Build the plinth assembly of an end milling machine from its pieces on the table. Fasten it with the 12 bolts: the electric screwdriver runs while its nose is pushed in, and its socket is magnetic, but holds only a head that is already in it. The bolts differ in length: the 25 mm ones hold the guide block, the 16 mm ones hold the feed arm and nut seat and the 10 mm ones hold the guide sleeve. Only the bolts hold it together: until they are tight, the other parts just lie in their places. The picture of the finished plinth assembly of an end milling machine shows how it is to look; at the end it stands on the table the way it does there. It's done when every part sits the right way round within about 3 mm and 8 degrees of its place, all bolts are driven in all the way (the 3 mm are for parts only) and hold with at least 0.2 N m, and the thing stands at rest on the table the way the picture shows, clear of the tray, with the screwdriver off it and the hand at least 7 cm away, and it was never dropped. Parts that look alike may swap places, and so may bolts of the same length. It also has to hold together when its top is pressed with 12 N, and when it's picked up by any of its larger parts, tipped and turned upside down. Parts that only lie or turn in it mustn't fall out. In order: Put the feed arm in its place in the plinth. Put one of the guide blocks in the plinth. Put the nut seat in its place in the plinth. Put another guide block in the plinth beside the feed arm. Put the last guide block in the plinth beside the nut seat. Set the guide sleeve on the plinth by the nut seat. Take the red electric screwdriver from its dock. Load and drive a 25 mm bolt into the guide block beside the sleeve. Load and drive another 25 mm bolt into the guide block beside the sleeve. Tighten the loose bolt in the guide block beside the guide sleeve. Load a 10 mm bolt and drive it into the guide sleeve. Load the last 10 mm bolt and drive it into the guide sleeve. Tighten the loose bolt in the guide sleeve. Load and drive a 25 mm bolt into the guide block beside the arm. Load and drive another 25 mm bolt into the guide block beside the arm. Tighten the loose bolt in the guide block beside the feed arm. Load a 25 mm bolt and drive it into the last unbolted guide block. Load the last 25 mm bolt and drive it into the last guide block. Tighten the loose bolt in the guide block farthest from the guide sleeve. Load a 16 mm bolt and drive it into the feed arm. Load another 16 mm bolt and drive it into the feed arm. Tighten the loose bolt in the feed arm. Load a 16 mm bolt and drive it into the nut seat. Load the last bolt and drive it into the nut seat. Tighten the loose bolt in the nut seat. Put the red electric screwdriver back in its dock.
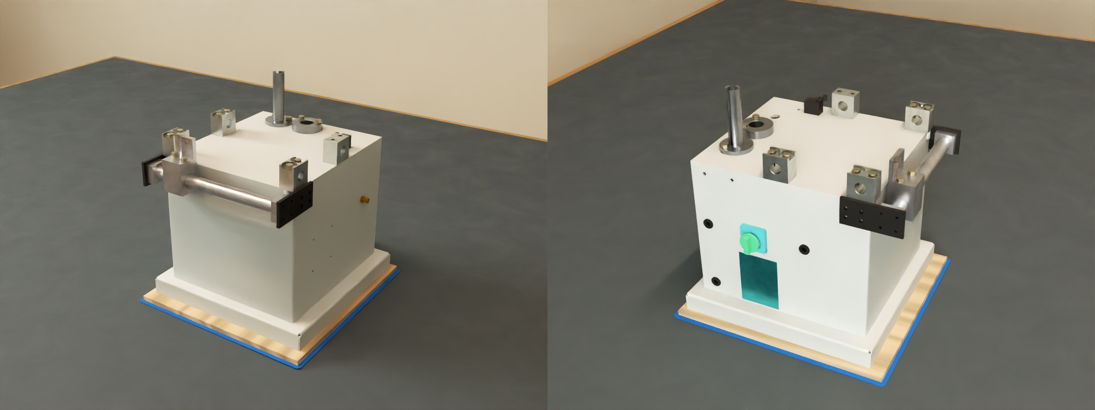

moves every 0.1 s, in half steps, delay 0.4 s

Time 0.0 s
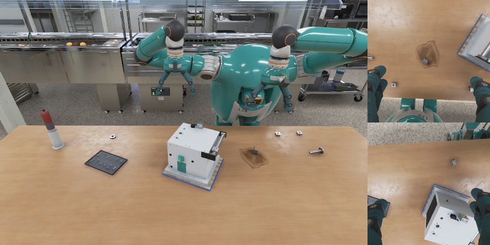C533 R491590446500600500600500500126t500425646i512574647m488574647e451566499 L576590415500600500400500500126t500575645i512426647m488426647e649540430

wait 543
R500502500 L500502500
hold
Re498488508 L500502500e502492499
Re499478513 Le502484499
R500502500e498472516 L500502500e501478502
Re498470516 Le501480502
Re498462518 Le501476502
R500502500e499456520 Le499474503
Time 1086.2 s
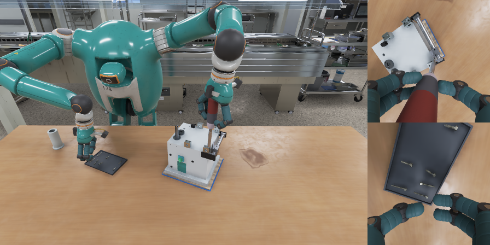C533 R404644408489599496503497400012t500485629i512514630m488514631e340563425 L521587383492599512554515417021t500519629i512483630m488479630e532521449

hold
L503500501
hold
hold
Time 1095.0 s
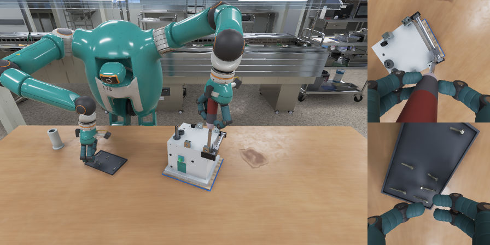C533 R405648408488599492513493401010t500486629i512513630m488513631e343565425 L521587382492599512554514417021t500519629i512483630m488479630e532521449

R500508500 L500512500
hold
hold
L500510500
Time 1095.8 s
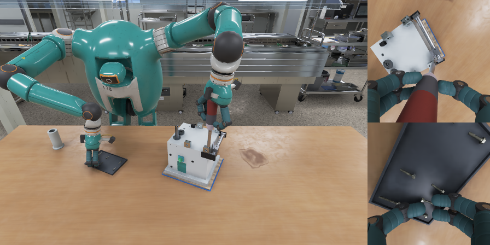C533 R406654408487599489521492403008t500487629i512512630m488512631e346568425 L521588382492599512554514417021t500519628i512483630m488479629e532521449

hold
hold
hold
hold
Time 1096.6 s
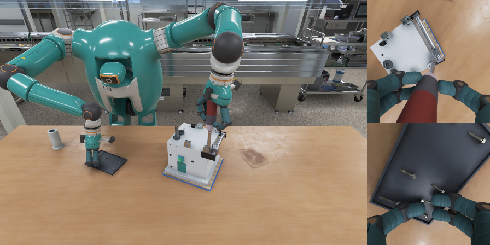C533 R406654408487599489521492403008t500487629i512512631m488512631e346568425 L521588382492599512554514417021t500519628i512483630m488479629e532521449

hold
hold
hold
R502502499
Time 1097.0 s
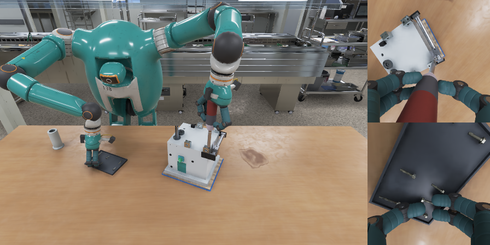C533 R406654408487599489521492403008t500487629i512512631m488512631e346568425 L521588382492599512554514417021t500519628i512483630m488479629e532521449

hold
Rt500505500i500495500m500495500
hold
Ri500495500m500495500
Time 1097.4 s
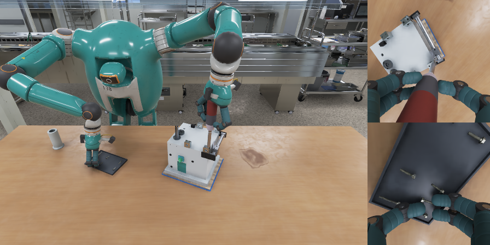C533 R406654408487599489521492403008t500487629i512512631m488512631e346568425 L521588382492599512554514417021t500519628i512483630m488479629e532521449

Rt500504500i500495500m500495500
R499502498t500501500i500499500m500499499
Rt500501499i500499500m500498499
Rt500502499i500499500m500498499
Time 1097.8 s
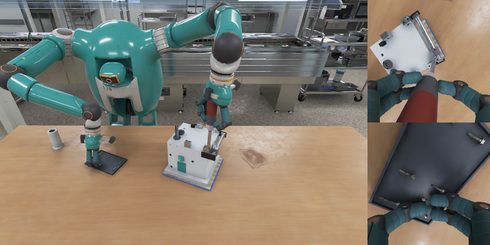C533 R407654408487599489521492403000t500491629i512508630m488508631e346568425 L521588382492599512554514417021t500519628i512483630m488479629e532521449

R500502500
hold
R500502500i500499500
Rm500498499
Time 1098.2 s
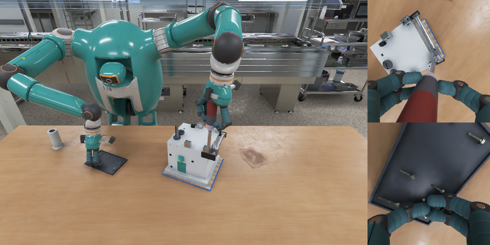C533 R407654408487599489521492403000t500493629i512505630m488505630e346568425 L521588382492599512554514417021t500519628i512483630m488479629e532521449

hold
hold
Ri500499500
hold
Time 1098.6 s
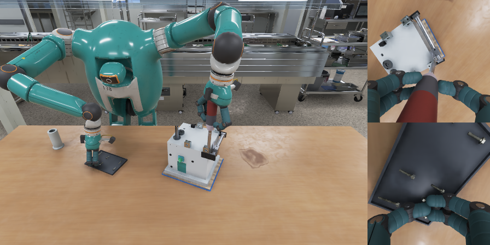C533 R407654408487599489521492403000t500494629i512505630m488504630e346568425 L521588382492599512554514417021t500519629i512483630m488479629e532521449

R500500500
R500494500
R500484500
R501472497
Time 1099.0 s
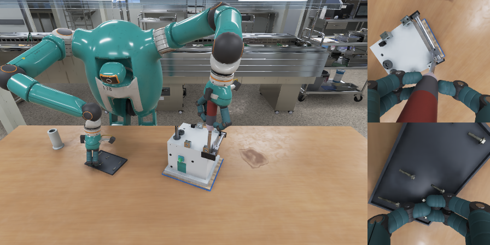C533 R406654408487599489521492403000t500494629i512505629m488504630e346568425 L521588382492599512554514417021t500519629i512483630m488479629e532521449

R501470497
R499476498
R499484498
hold
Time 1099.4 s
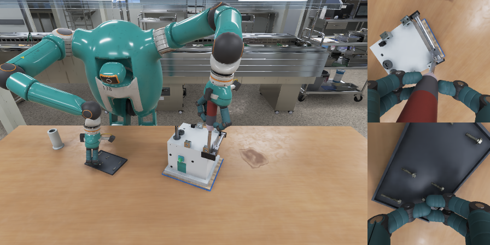C533 R406652408487599489521492403000t500494629i512504630m488504630e346567424 L521588382492599512554514417021t500519629i512483630m488479629e532521449

hold
hold
hold
hold
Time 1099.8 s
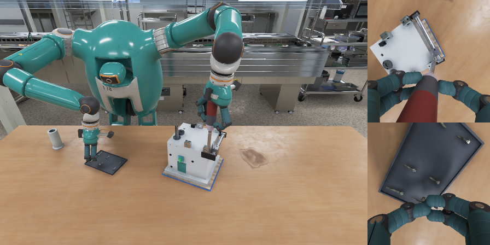C533 R406647408487599489521492403000t500494629i512504630m488504630e345563424 L521588382492599512554514417021t500519629i512483630m488479629e532521449

hold
hold
hold
hold
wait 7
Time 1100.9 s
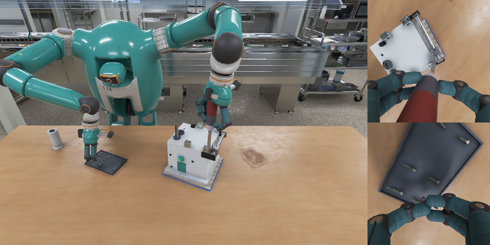C533 R406647408487599489521492403000t500494629i512504630m488504630e345563424 L521588382492599512554514417021t500519629i512483630m488479629e532521449

hold
hold
hold
hold
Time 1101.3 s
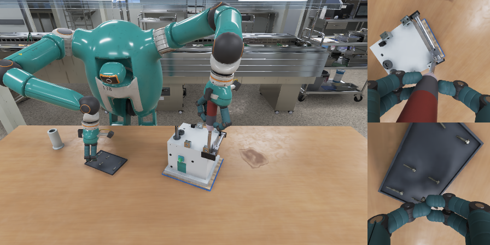C533 R406647408487599489521492403000t500494629i512504630m488504630e345563424 L521588382492599512554514417021t500519629i512483630m488479629e532521449

hold
hold
hold
hold
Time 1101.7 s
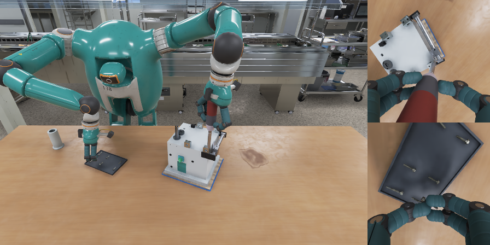C533 R406647408487599489521492403000t500494629i512504630m488504630e345563424 L521588382492599512554514417021t500519629i512483630m488479629e532521449

hold
hold
hold
hold
hold
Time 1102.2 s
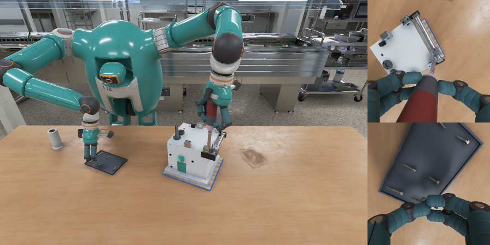C533 R406647408487599489521492403000t500494629i512504630m488504630e345563424 L521588382492599512554514417021t500519629i512483630m488479629e532521449

hold
hold
hold
hold
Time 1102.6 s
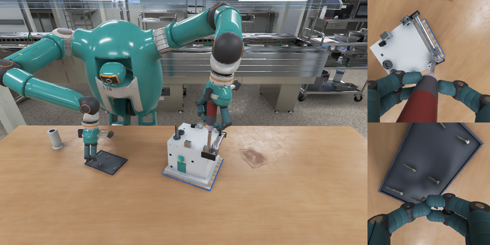C533 R406647408487599489521492403000t500494629i512504630m488504630e345563424 L521588382492599512554514417021t500519629i512483630m488479629e532521449

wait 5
Li500511495
hold
hold
hold
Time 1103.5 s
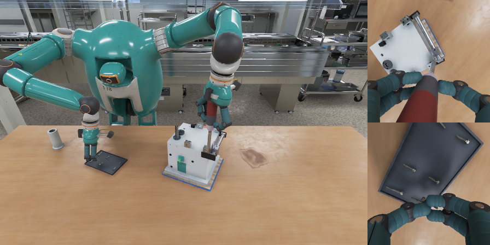C533 R406647408487599489521492403000t500494629i512504630m488504630e345563424 L521588382492599512554514417021t500519629i512483630m488479629e532521449

hold
hold
hold
hold
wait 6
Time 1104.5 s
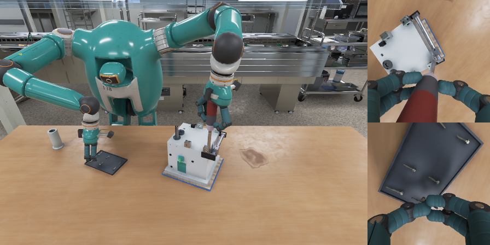C533 R406647408487599489521492403000t500494629i512504630m488504630e345563424 L521588382492599512554514417021t500519629i512483630m488479629e532521449

hold
hold
hold
hold
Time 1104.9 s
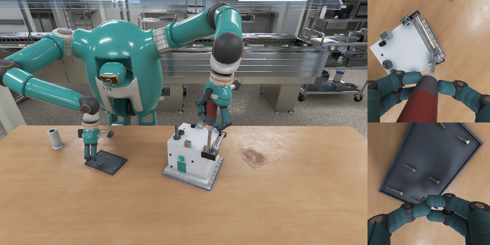C533 R406647408487599489521492403000t500494629i512504630m488504630e345563424 L521588382492599512554514417021t500519629i512483630m488479629e532521449

hold
hold
hold
hold
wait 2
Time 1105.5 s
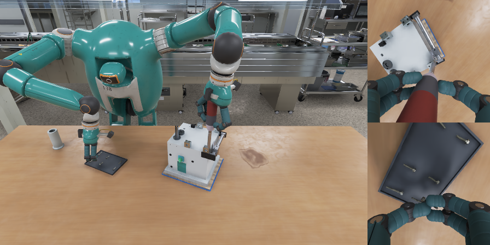C533 R406647408487599489521492403000t500494629i512504630m488504630e345563424 L521588382492599512554514417021t500519629i512483630m488479629e532521449

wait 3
R503498498501502497500
R514492496502506489500 L500500500
R528484488505512475500 L498492501
R548474482512520456500 L498482501
R567466477517526443500 L497470502
R575460472521528435500 L491462501
R578460469525530433500 L479470502
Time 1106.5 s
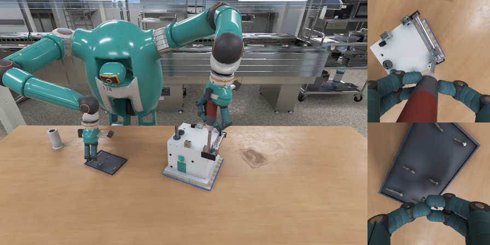C533 R408646407490599490519492402000t500494629i512504630m488504630e344563424 L521588382492599512554514417021t500519629i512483630m488479629e532521449

R580460468530528434500 L456480503
R583462469533526434500 L431486505
R581464470537524437500i500499500 L413488507
R579466471541520436500 L407490509
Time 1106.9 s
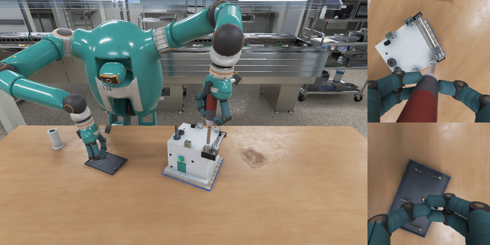C533 R424638402533594501497503400000t500494629i512504630m488504630e335570428 L520582383492599512554514417021t500519629i512483631m488479629e532519450

R580464473544518437500 L406490507e469480487
R581464474545514438500e579576524 L406492507
R581464477546510443500 L405492506
R578456477541506446500 L404482504
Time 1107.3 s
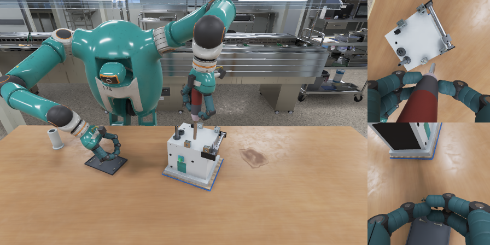C533 R442629396573567513486533407000t500494629i512504630m488504630e340586432 L504579384492599512554514417021t500519629i512483631m488479629e528515449

R559484487535502459500 L409500508
R538488489523502473500 L415494506i500511494
R517492493511502488500 L436490505
L460494505
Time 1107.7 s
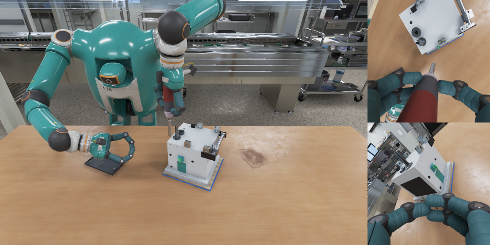C533 R458620390594528520498562422000t500494629i512504630m488504630e354596435 L486577385492599511554514417021t500519629i512483631m488479629e522511446

L481496503
Lt500488493
hold
hold
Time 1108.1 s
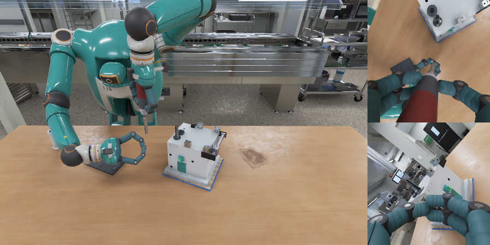C533 R467616388598503522512575435000t500494629i512504630m488504630e370598436 L468576387492599512554514417021t500519629i512483631m488479629e513509441

R500500500
hold
hold
hold
hold
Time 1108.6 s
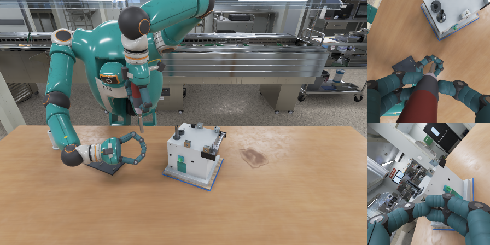C533 R467616388598503522512575435000t500494629i512504630m488504630e370598436 L466576387492599512554515417021t500519629i512483631m488479629e513509441

hold
hold
hold
hold
hold
hold
hold
hold
hold
hold
hold
hold
hold
hold
hold
hold
Lm500510495
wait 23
L501500502
R500500500504500502500 L501506502500504500500
R501498502505500504500 L502514499500510500500
R501498502505500504500 L502522499502514499500
R498500501504500502500 L503526498502518499500
L503528498500520500500
R498500501501500502500 L502524499501518502500
R501500502 L503518501501512502500
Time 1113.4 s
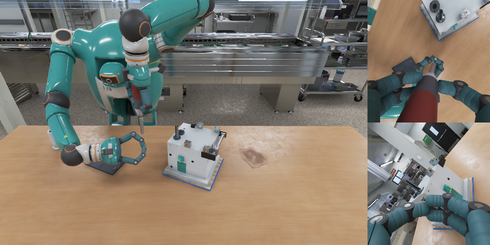C533 R468616388597504522511576436000t500494629i512504630m488504630e370598436 L467578387493599513550515414021t500519629i512483631m488479629e513511440

L502510499500506500500
L502502499
hold
hold
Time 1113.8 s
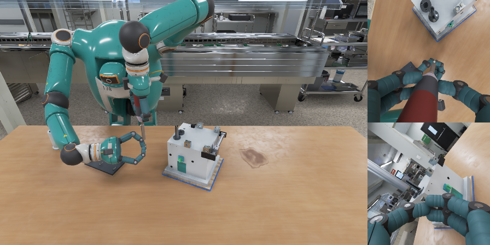C533 R467616388597505522510578438000t500494629i512504630m488504630e369598436 L467584387494599515538516409021t500519629i512483631m488479629e513514439

hold
hold
hold
hold
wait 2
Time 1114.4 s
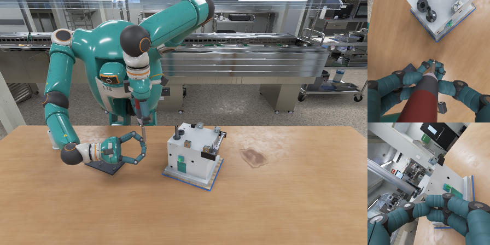C533 R467616388597505522510578438000t500494629i512504630m488504630e369598436 L468585387495599515536516408021t500519629i512483631m488479630e513514438

hold
hold
hold
hold
hold
hold
hold
hold
hold
hold
hold
hold
hold
hold
Lm500510496
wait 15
Li500511493
L500500500
L498504501500496500500
L499510503500490500500
L501512502500490500500
L503512501
R500498500 L501510502
L501506502
L500504500
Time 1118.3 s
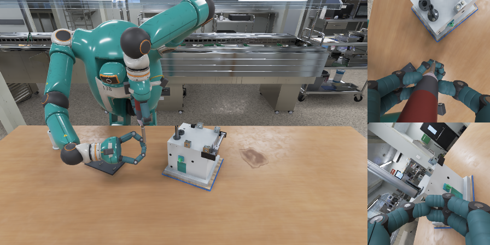C533 R467616388597505522510578438000t500494629i512504630m488504630e369598436 L468587387494599515540516410021t500519629i512483630m488479630e513514438

L500502500500498500500
L498502501500494500500
L499500503500490500500
L500500500500502500500
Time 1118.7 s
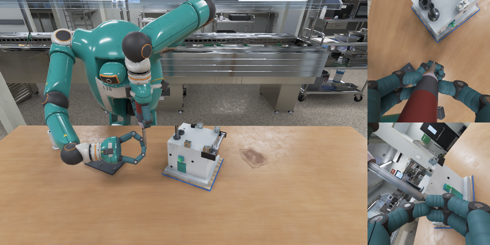C533 R467616388597505522510578438000t500494629i512504630m488504630e369598436 L468589387494599514541516410021t500519629i512483630m488479630e514515438

L501500497500518500500
L499500498500508500500
L498500504500484500500
L499498506500490500500
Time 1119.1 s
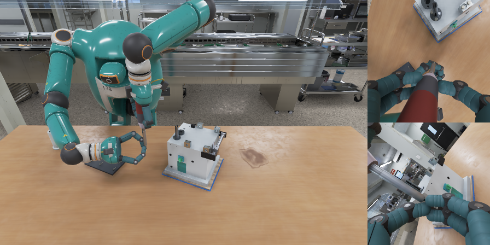C533 R467616388597505522510578438000t500494629i512504630m488504630e369598436 L468589387494599514544516411021t500519629i512483630m488479630e514515438

L502500503500514500500
L502502499500514500500
L501502497500492500500
Rt500501499 L499502498500490500500
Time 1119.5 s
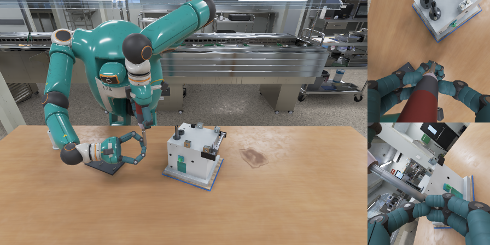C533 R467616388597505522510578438000t500494629i512504630m488504630e369598436 L468590387494599514545515412021t500519629i512483630m488479630e514515438

L498502501500504500500
hold
L500502500500496500500
hold
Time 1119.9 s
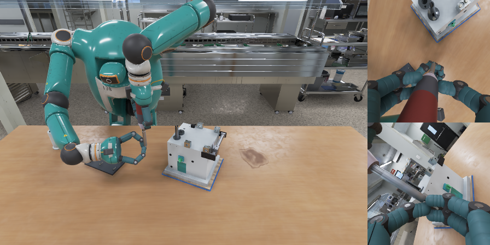C533 R467616388597505522509578438000t500494629i512504630m488504630e369598436 L468590387494599514543515411021t500519629i512483630m488479630e514516438

L501500502500500500500
hold
L498498501
L498494501
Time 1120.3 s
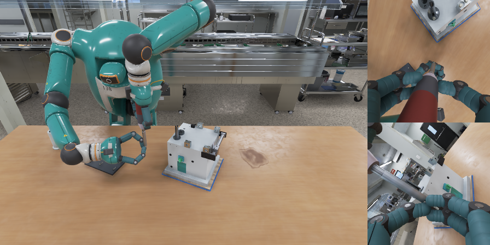C533 R467616388597505522510578438000t500494629i512504630m488504630e369598436 L468590387494599514543515411021t500519629i512483630m488479630e514516438

L498490501
L500488500
L500486500
hold
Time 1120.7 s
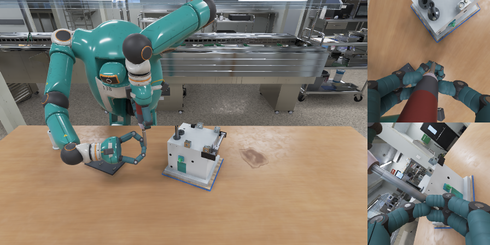C533 R467616388597505522510578438000t500494629i512504630m488504630e369598436 L468590387494599514542515410021t500519629i512483630m488479630e514516438

hold
hold
hold
hold
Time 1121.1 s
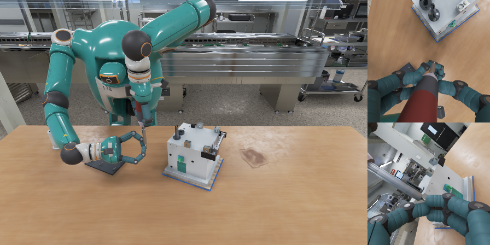C533 R468616388597505522510578438000t500494629i512504630m488504630e369598436 L468588387494599514542515410021t500519629i512483630m488479630e514515439

hold
hold
hold
hold
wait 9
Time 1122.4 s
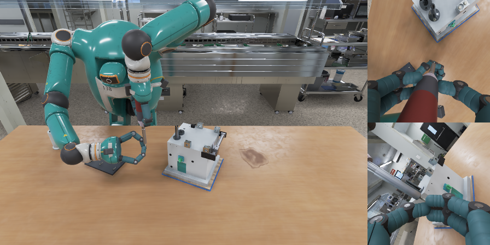C533 R467616388597505522510578438000t500494629i512504630m488504630e369598436 L468588387494599514542515410021t500519629i512483630m488479630e514515439

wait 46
L500496500
R500502500t500498500i500502500m500502500 L500494500
Rt500496501i500505501m500505501 L500490500
Rt500486501i500511500m500514501 L501482502
Rt500495501i500507501m500507501 L501478502
Rt500489501i500512500m500512500 L500476500
R494502499t500498500i500505500m500504500 L504474499
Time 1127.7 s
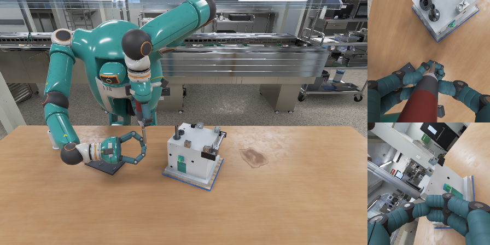C533 R467616388597505522510578438000t500494629i512504630m488504630e369598436 L468587387494599514542515410021t500519629i512483630m488479630e514515439

R488504496t500490500i500512500m500511500 L518472498500498500500
R478506496501500502500t500497499i500503500m500503500 L538472499e513488516
R468510500510500508500t500496500i500504500m500503500e468504500 L561470498500496500500
R461512507522502519500t500506500i500495500m500495500 L576470495500494500500e534494525
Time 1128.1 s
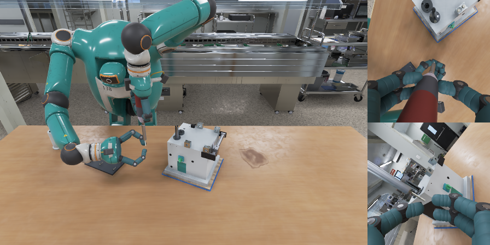C533 R467616388597505522510578438016t500483630i512515631m488516631e369598436 L468583387494599514542515410021t500519629i512483630m488479630e514513440

R454528521541506535500 L586488495502492499500
R451508528550510546500t500506500i500495500m500495500 L587474493498492501500
R450516536557514553500t500499500i500499500m500499500 L589486496500494500500
R449520539559518556500t500502497i500497498m500497498 L589498496502494499500
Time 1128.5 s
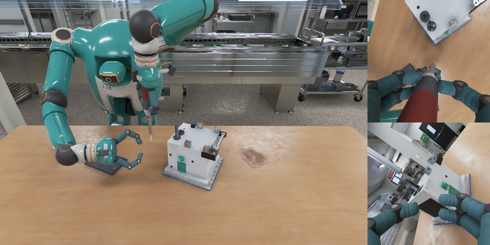C533 R463616387597507522508579439026t500478629i512521631m488521631e367597436 L475576387493599513543514411021t500519629i512483630m488479630e518511443

R450518536559524556500t500507495i500493496m500493496 L589502493500492500500
R450518536557530556500t500511494i500491496m500491496 L587508493500494500500e521510513
R450518536554534555500 L579516495499494498500
R450516536549538556500t500505499i500496499 L563520497499496498500
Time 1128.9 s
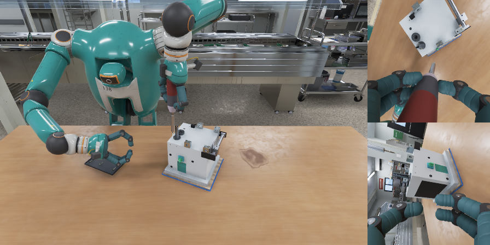C533 R451623394592534521471593477017t500483630i512517631m488517631e343591433 L497574386492599513548515414021t500519629i512483630m488479630e527514449

R450524536547544555500t500493506i500505504m500505504 L541532497502496499500
R450520533541548554500t500492506i500506504m500506504 L521526496
R448520535538552554500t500493504 L506518498
R450522536536556553500 L500510500
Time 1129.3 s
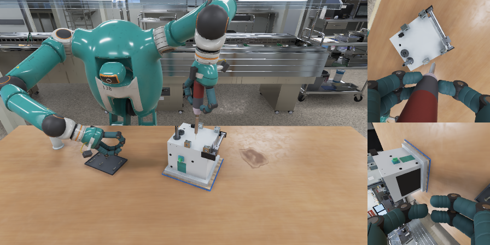C533 R440627402577560520436573523000t500492624i512508627m488508627e333573430 L514576384492599513553515416021t500519629i512483630m488479630e531517451

R451522535530558552500
R452524537526560553500
R453524538520564552500e554418488
R454524536515564550500 L500498500
